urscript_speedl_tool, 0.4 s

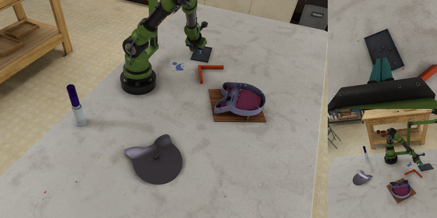R 196 764 1220, 27 83 49, 88 -1 -47, 6. Camera 811, 1 70 71, 100 -1 0

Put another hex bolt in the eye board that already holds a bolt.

speedl(in_tool([0.065, 0.016, -0.095, -0.08, -0.13, -0.10]), a=5)
rq_move(246)
